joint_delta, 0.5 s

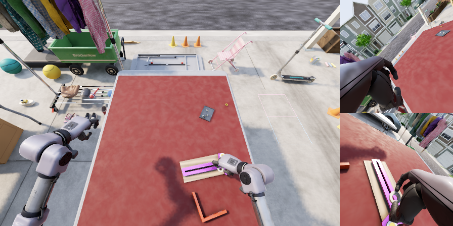R joints -13 19 114 43 -71 -42, 375 -272 832, 0 0 -100, 67 74 0, 15, tips 15 25 108, 23 66 109, 5 45 64, -12 43 56, -28 40 52. L joints 0 38 122 38 -64 -1, 509 359 1028, 26 0 -97, -91 35 -24, 9, tips 16 -29 108, 22 -63 110, 5 -43 74, -11 -40 66, -27 -37 59. Torso joints 528. Base. Head 0 58. Camera 229 0 1627, 53 0 -85, 0 -100 0

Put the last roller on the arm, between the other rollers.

R610574368640457368485t501504498i500495498m500500500r500500501l500500500 L500500500500500500499t500499500i501500500m500500499r500500499l500500500 B500500500 E501500
